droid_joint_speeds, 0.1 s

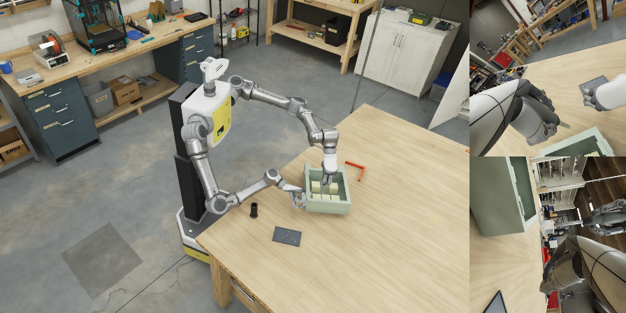R joints 27 29 -54 101 -31 -73 34, 673 -179 142, 52 -56 -64, 84 44 30, 0, tips 19 44 122, 20 56 123, 7 48 68, -11 46 61. L joints 78 22 -59 73 76 -66 -2, 750 -72 296, 1 8 -100, -44 89 7, 21, tips 15 -31 133, 28 -68 134, 7 -69 134, -11 -46 61. Torso joints 774. Base. Camera 844 -1337 1554, -32 66 -68, 91 42 -1

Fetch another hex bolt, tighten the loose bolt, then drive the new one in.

[0.18, 0.14, -0.42, 0.05, -0.24, 0.26, -0.51, 1.00, 0.000, 0.000, 0.000, 0.000, 0.000, 0.000, 0.000, 0.000, 0.000, 0.000, 0.000, 0.000, 0.15, -0.19, -0.02, 0.08, -0.10, -0.09, 0.30, 0.94, 0.000, 0.000, 0.000, 0.000, 0.000, 0.000, 0.000, 0.000, 0.000, 0.000, 0.000, 0.000, 0.000, 0.000, 0.000, 0.00]
